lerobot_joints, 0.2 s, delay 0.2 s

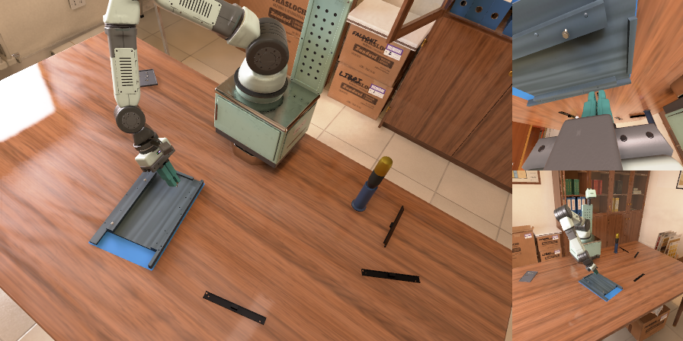R joints 53 59 33 120 -3 28 56, 343 -76 834, -7 55 -84, -99 -12 0, 6. Camera 781 397 1703, -56 -28 -78, -57 81 12
{"j1.pos": 52.7, "j2.pos": 58.9, "j3.pos": 32.8, "j4.pos": 119.5, "j5.pos": -2.7, "j6.pos": 27.5, "j7.pos": 56.5, "grip.pos": 7}

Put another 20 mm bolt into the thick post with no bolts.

{"j1.pos": 52.2, "j2.pos": 66.0, "j3.pos": 33.8, "j4.pos": 112.9, "j5.pos": -4.4, "j6.pos": 34.8, "j7.pos": 51.6, "grip.pos": 4}
